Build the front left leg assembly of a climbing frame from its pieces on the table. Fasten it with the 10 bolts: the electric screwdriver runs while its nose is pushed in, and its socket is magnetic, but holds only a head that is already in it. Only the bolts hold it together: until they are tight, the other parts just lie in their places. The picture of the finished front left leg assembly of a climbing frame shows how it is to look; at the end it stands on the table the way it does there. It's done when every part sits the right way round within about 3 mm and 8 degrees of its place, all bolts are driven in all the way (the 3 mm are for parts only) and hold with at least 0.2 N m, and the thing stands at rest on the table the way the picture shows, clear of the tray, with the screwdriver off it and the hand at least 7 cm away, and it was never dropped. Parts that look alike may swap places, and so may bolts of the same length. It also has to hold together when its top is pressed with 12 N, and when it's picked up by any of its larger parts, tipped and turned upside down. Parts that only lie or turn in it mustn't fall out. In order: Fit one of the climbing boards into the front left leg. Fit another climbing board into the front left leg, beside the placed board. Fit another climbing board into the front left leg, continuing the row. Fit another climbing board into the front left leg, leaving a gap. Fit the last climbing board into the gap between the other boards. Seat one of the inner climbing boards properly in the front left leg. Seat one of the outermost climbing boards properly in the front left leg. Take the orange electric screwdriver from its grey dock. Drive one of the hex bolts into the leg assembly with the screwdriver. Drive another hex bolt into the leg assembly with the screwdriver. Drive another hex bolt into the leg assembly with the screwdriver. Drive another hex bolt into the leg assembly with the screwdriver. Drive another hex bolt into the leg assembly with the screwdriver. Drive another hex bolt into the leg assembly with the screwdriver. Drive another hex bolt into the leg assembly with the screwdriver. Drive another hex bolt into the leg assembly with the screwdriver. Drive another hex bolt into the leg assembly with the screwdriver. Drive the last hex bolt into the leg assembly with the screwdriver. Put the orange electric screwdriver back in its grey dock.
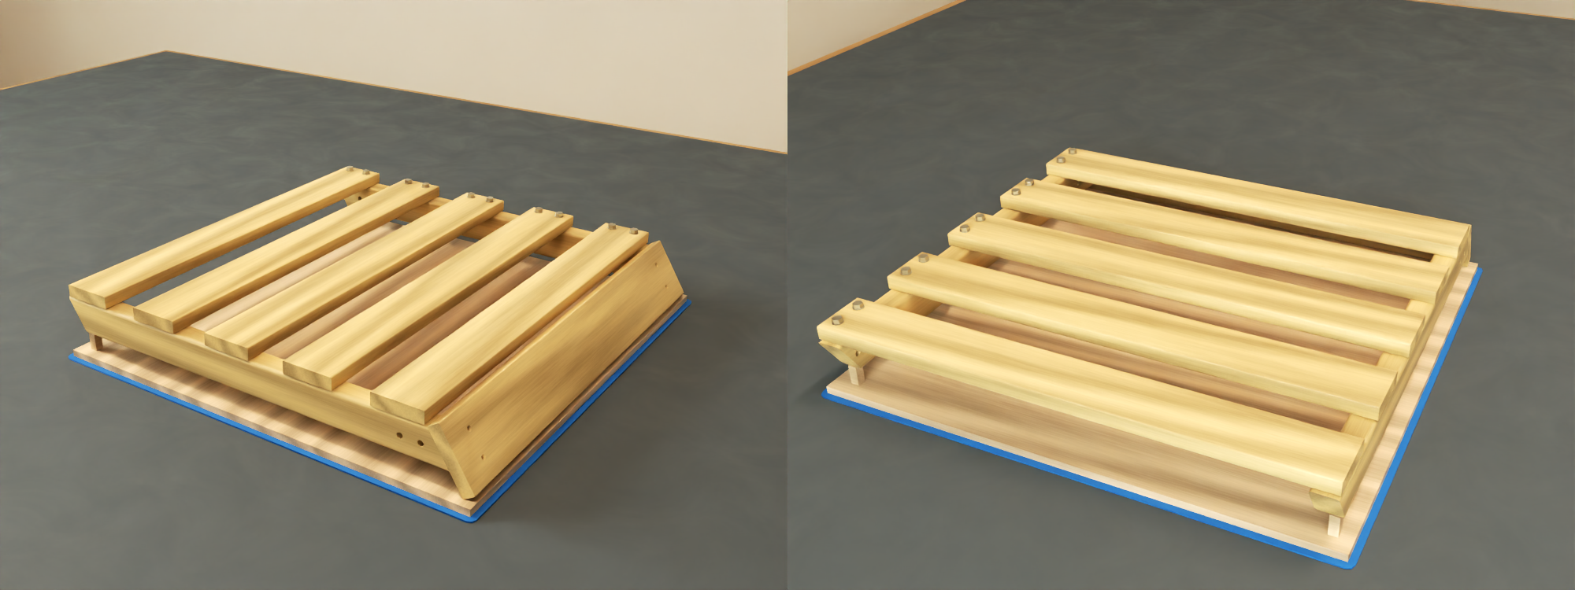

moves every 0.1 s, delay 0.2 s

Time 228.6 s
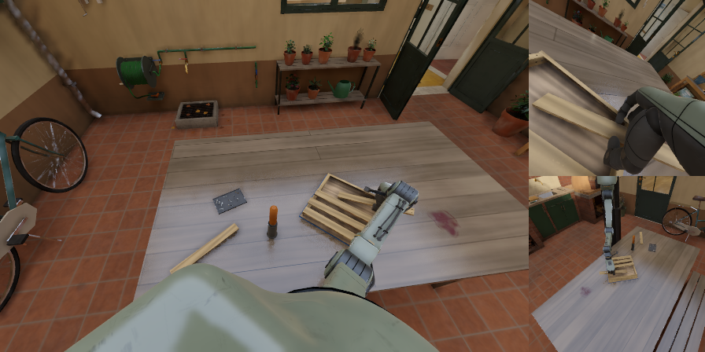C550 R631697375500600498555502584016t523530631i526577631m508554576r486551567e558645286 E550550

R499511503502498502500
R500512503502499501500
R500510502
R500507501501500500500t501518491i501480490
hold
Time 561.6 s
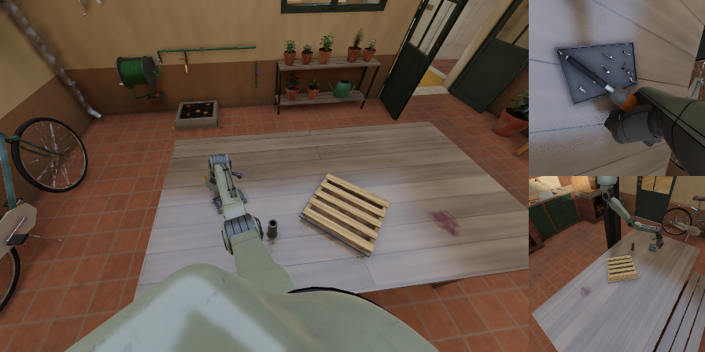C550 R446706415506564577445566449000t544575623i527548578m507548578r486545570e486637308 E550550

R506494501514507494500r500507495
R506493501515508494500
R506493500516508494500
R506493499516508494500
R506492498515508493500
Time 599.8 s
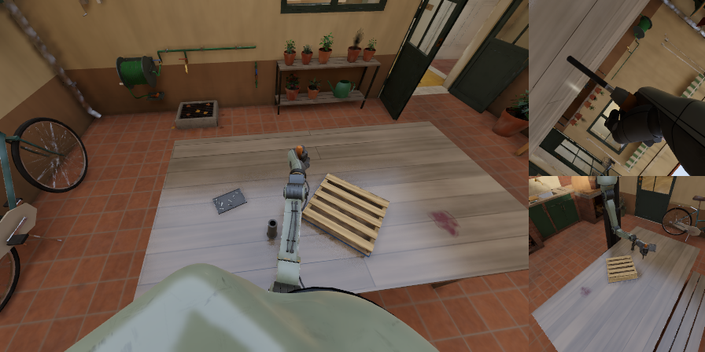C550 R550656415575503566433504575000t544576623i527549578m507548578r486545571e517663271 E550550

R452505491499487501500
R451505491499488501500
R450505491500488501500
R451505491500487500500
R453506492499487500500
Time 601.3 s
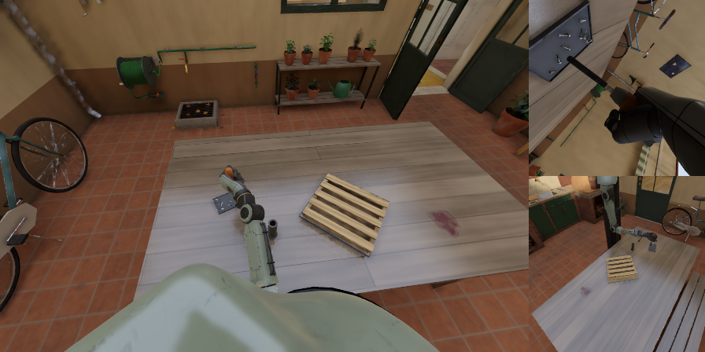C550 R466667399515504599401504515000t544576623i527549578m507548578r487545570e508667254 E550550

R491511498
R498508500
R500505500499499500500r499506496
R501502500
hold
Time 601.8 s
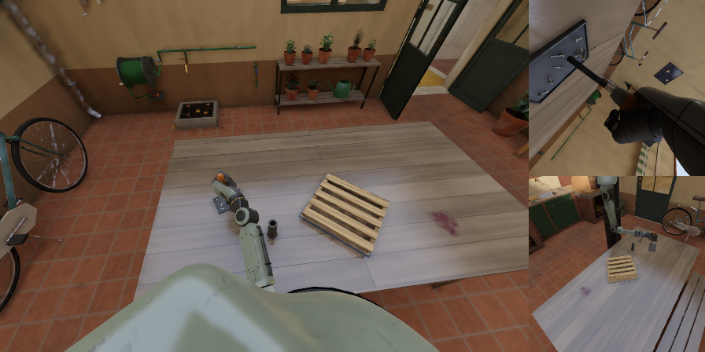C550 R460671398510504599401503510000t544576623i527549578m507548578r487545570e508667254 E550550

R500500500498500500500
hold
hold
Rm500509494
hold
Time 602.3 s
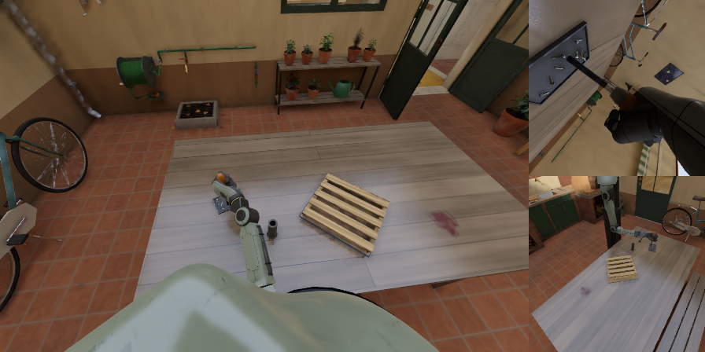C550 R460672398509505599400503509000t544576623i527549578m507548578r486545571e508667255 E550550

hold
hold
hold
hold
Rm501508494r500505495
hold
hold
hold
hold
hold
Rm499509495
hold
hold
hold
hold
hold
hold
Rm500508494
Rr499506496
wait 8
Ri500507492
hold
hold
hold
R501501501
R501502502
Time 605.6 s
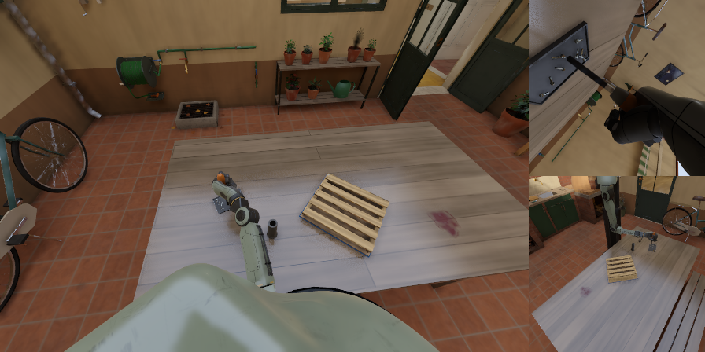C550 R460672398509505599400503509000t544576623i527549578m507548578r486545571e508667255 E550550

R501502502r500505495
R501503501i501507492
R500503501
R500502500
R500501500
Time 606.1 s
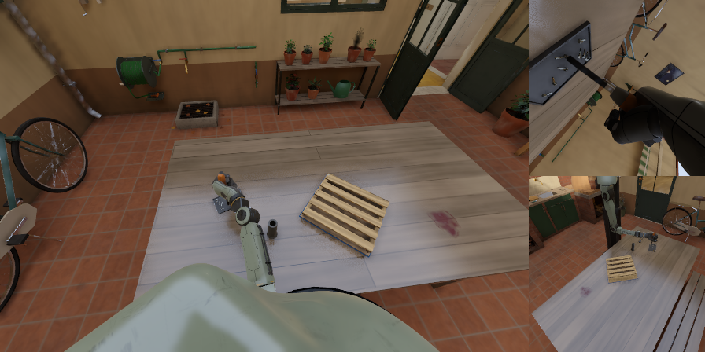C550 R460673399509505599400503509000t544576623i527549578m507548578r487545570e508667255 E550550

R501502500
R503501501
R505500501
R506500502
R507501503
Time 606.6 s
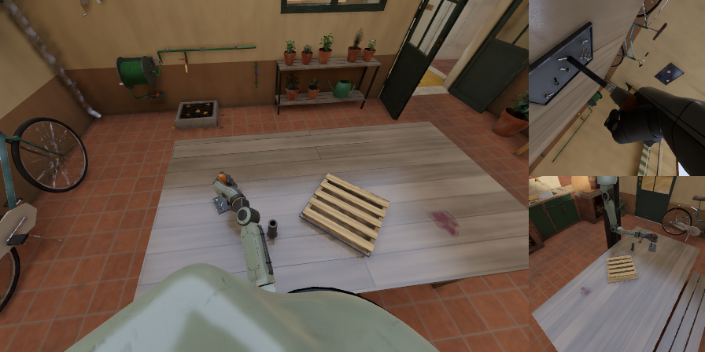C550 R461674399509506599400503509000t544576623i527549578m507548578r487545570e508667256 E550550

R509501503
R510500503
R511500503
R511500504r499505496
R511500504
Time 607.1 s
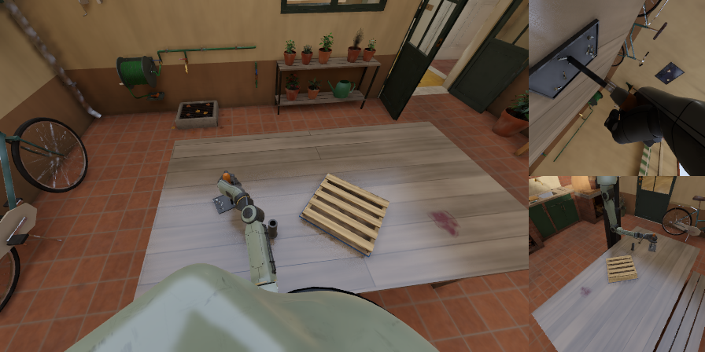C550 R466674401509506599400503509000t544576623i527549578m507548578r487545570e509667256 E550550

R511500504
R510500504
R510500504r500505496
R510500504i501507492
R510500504
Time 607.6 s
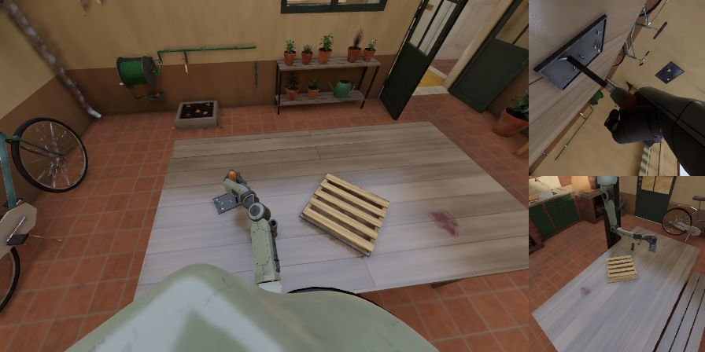C550 R471674403509506599400503509000t544576623i527549578m507548578r486545571e509667258 E550550

R509500503
R507501502
R505501501
R505501500
hold
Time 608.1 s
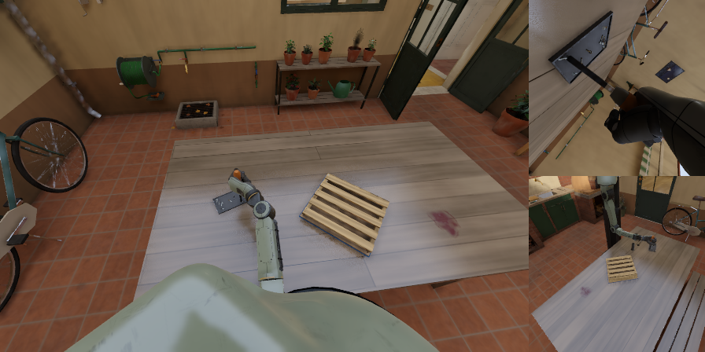C550 R476674405509506599400503509000t544576623i527549578m507548578r487545571e510666259 E550550

R502500500501500499500
R502498500
R501496499
R500494500
R500494500
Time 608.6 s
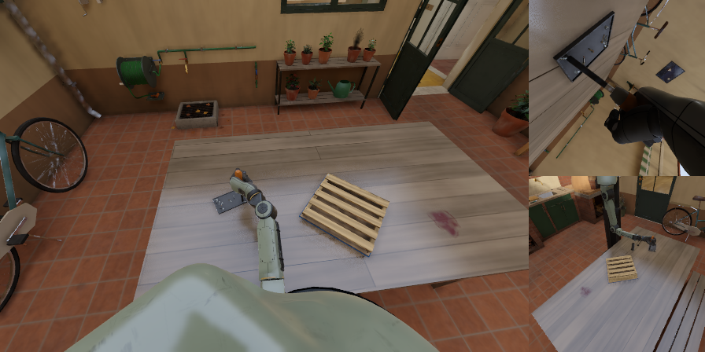C550 R477674404509506599400504509000t544576623i527549578m507548578r487545571e510666258 E550550

R500496500
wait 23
Rm500509495
hold
hold
hold
hold
hold
hold
Rm500508494
hold
hold
hold
hold
hold
hold
hold
hold
hold
Rm499508494
hold
hold
hold
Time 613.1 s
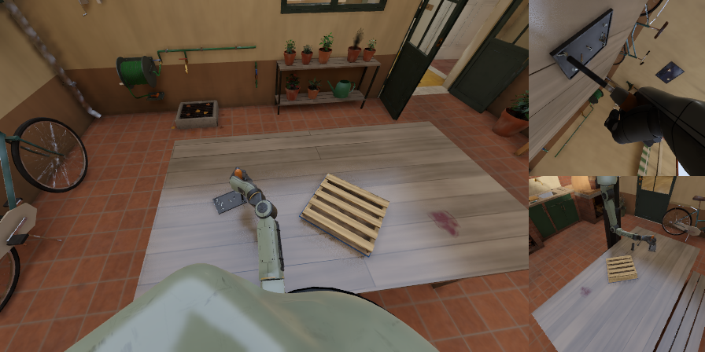C550 R477672404509505599400504509000t544576623i527549578m507548578r487545571e510666259 E550550

R497500501498499499500
R493500502497497497500
R485501505495493493500m500508494
R478503507492489488500
R472506509490486484500
R467508509488484482500
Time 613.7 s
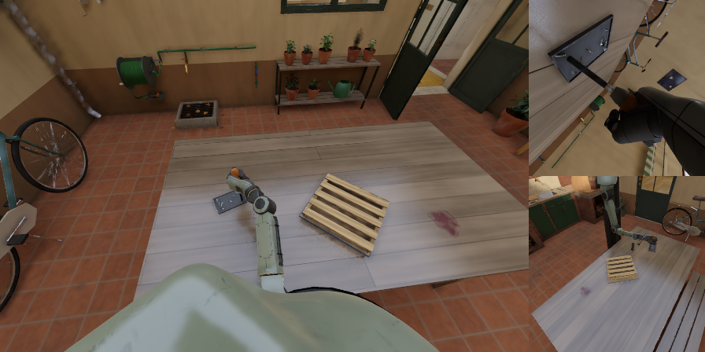C550 R470674406500511599401515498000t544576623i527549578m507548578r487545571e509665265 E550550

R465511507487483481500
R466513506487483480500
R467516503486482480500
R468518499486482480500
R471521495486483480500r499505496
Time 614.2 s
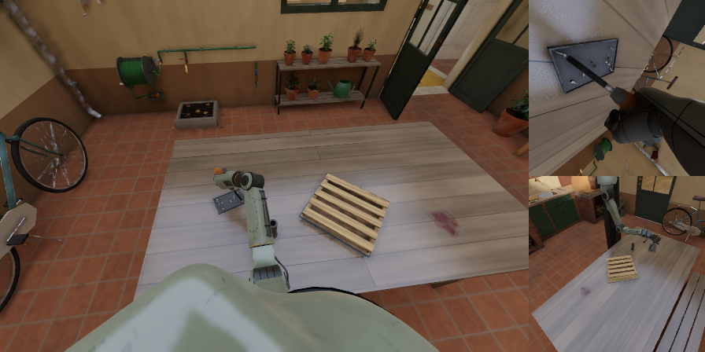C550 R451683409478536591419546463000t544576623i527549578m507548578r487545571e503657286 E550550

R473523492486483480500
R476524490487483480500
R479524488488484481500m501508495
R484521489489487485500
R489517491492490489500
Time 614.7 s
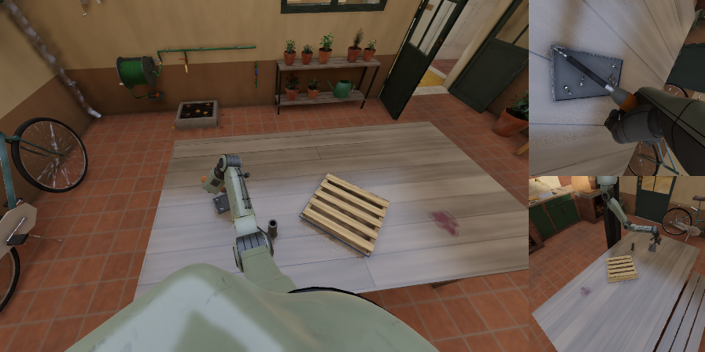C550 R438696404471561573453558433000t544576623i527549578m507548578r486545571e493646300 E550550

R493512494495494493500
R496507496497498496500r500505496
R499503498m500508494
R500501500499500500500
Rm499508494
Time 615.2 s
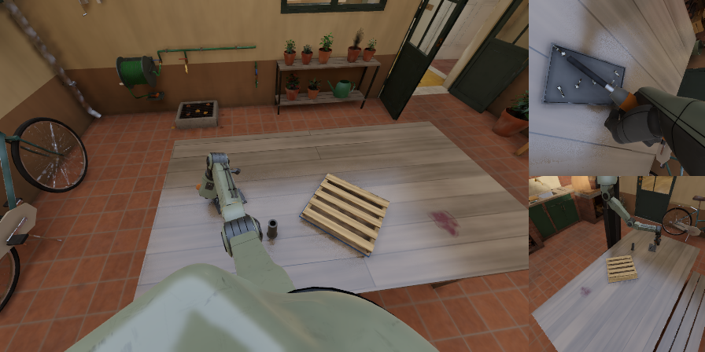C550 R434705400473572563471557423000t544576623i527549578m508548578r487545571e485637308 E550550

R501499499
hold
R500499499
hold
hold
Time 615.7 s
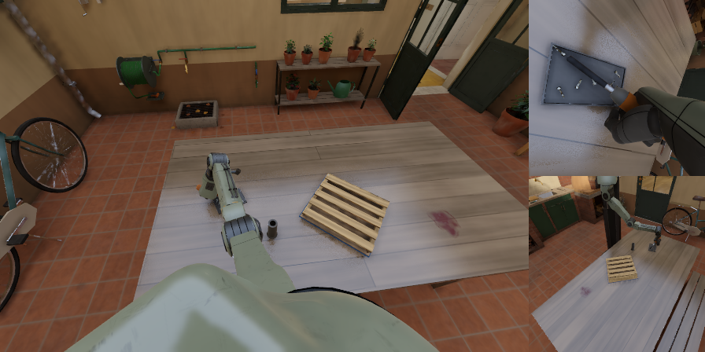C550 R434705400472572563471556423000t544576623i527549578m507548578r487545571e486637308 E550550

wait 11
Rm500509495
hold
Rr499504496
hold
hold
hold
hold
hold
Rr500504496
Ri500507491
Rm501508494
hold
hold
Rm500508494
Ri501507492
hold
hold
hold
hold
Rm499508494
hold
R501499499
R502500499
R504501499
R505501499m500509495
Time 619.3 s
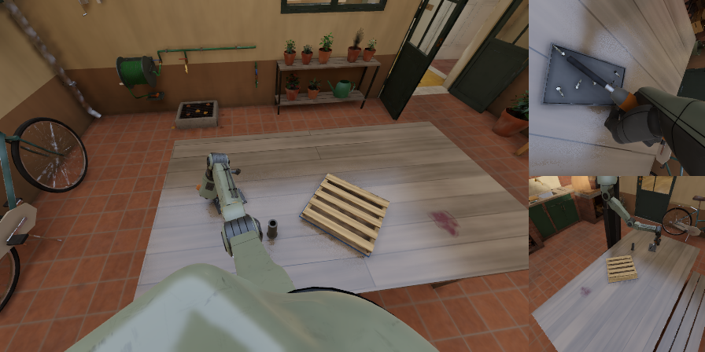C550 R434705400472572563471556423000t544576623i527549578m507548577r487545570e486637308 E550550

R504502499
R503502499
R502502499
R502502500
R502501500500500499500r500504496
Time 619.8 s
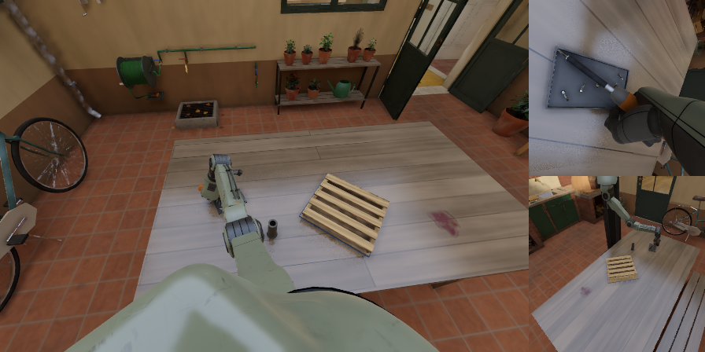C550 R436706400472572563471556423000t544576623i527549578m507548578r487545570e487638308 E550550

R502499500502501499500i501507492
R503498501506503500500
R505495503511505499500
R505494504514507499500m500508494
R506493504516508499500
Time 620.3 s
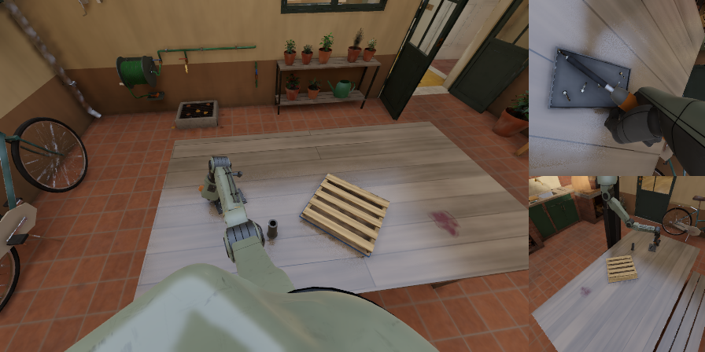C550 R437706401477567571468563430000t544576623i527549578m507548578r487545570e487642303 E550550

R506492503517508499500
R506492503517508499500
R506492502516508499500
R506492501516508499500
R505493500516507499500
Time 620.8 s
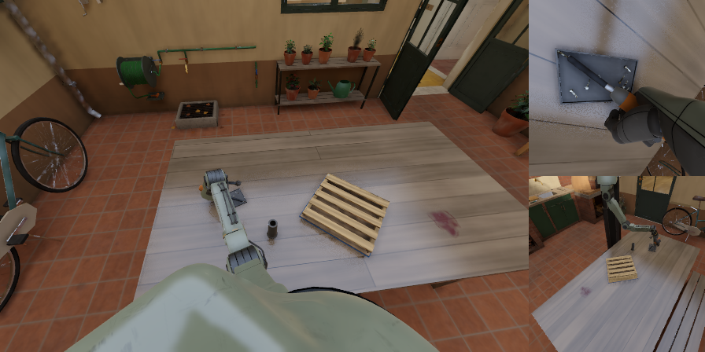C550 R440701405491543590460581457000t544576623i527549578m507548577r487545570e490653289 E550550

R505492500515507499500
R504493500511505499500
R503496499506502500500
R502497499r500505497
R502497499
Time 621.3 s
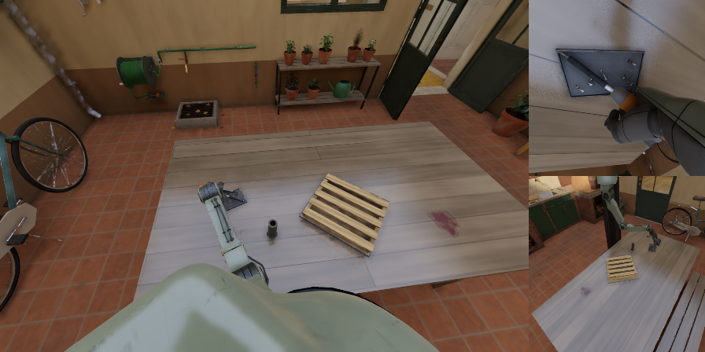C550 R442696406501521598458589481000t544576623i527549578m507548577r487545570e491657280 E550550

R503497500
R502498500
R501498500
R499498500m500509495r499504497
R497496500
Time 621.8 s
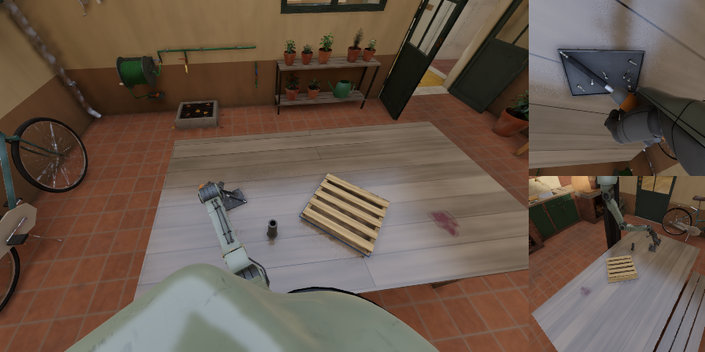C550 R442695406501521598457589482000t544576623i527549578m507548578r487545571e491658279 E550550

R494492500
R493491500
R494492500
R497495499
Rr500504496
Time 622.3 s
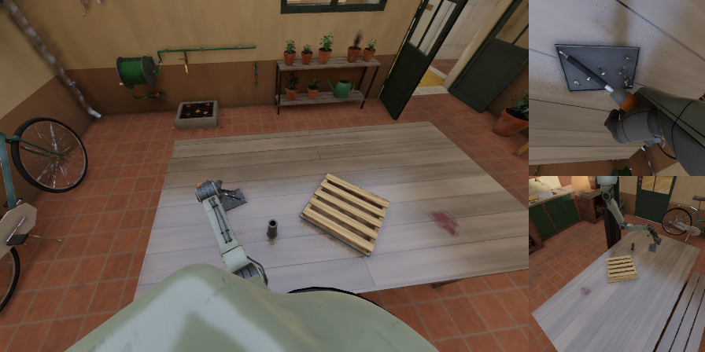C550 R440692406500521598458589481000t544576623i527549578m507548578r486545571e490657280 E550550

R500499500
hold
Rm500508494
hold
hold
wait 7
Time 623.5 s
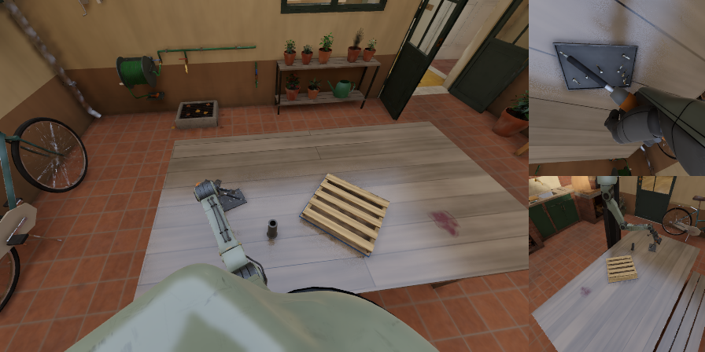C550 R439692406500521598458589481000t544576623i527549578m507548578r487545570e489657280 E550550

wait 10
Rr499504497
hold
hold
hold
hold
Rm500509495
hold
Ri500507493
hold
hold
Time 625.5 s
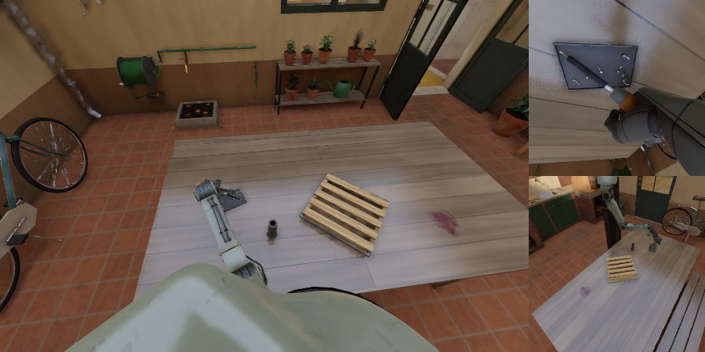C550 R439692406500521598458589481000t544576623i527549578m507548578r486545571e489657280 E550550

hold
Ri501507492m500508494r500503496
hold
hold
hold
hold
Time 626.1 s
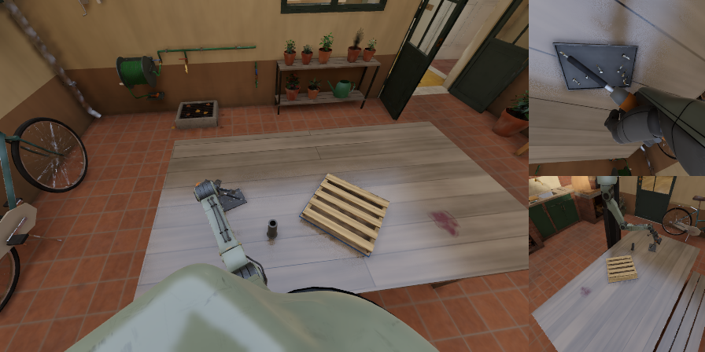C550 R439692406500521598458589481000t544576623i527549578m507548578r487545571e489657280 E550550

hold
hold
hold
hold
hold
Ri501507492
hold
hold
Rr500504496
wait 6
Rm499508495
hold
Rr500504497
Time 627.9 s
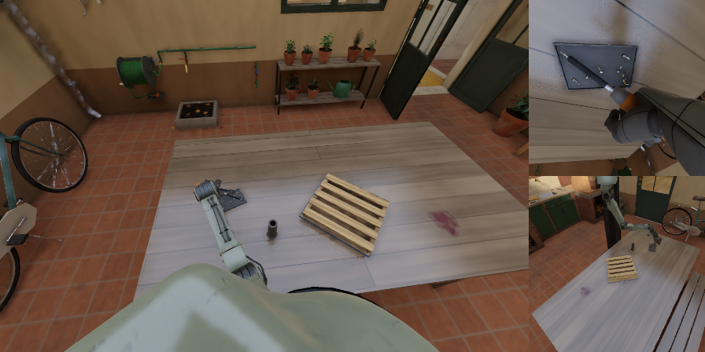C550 R439692406500521598458589481000t544576623i527549578m507548578r487545570e489657280 E550550

hold
hold
hold
Rm500508494
hold
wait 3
